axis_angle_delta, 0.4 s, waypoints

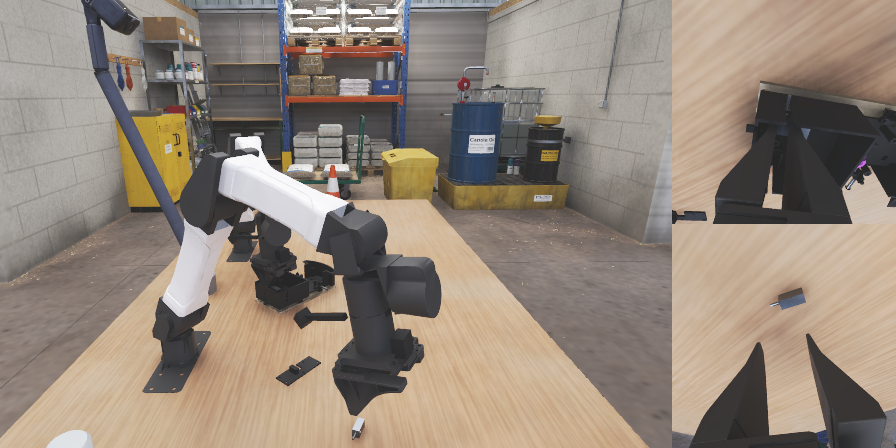R 402 -506 73, 18 -10 -98, 50 86 1, 40. L 194 -55 43, 7 1 -100, 69 72 5, 12. Camera 368 -1014 498, 0 96 -30, 100 -1 -1

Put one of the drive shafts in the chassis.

right position: 0.0 0.0 0.0; rotation: 0.04 -0.75 0.66 0.9
left position: 0.0 0.0 -0.2; gripper: 0.8
